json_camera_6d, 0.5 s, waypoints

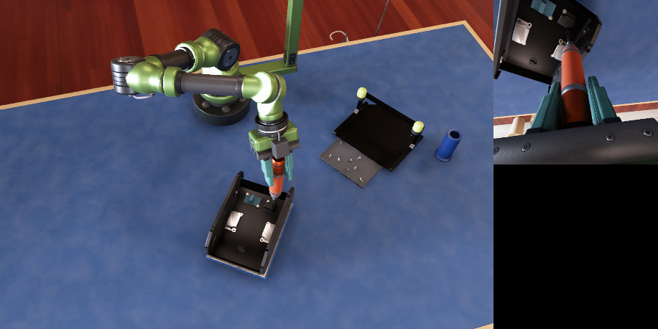R 71 25 1074, 14 81 58, 93 -30 20, 34. Camera 1086, 0 -57 -82
{"arm": {"position": [0.071, 0.025, 1.074], "rotation": [-0.330, -0.511, 0.793, 0.934, -0.300, 0.196], "gripper": 0.034}}

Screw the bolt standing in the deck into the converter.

{"arm": {"position": [0.070, 0.027, 1.073], "rotation": [-0.330, -0.512, 0.793, 0.934, -0.299, 0.196], "gripper": 0.000}}
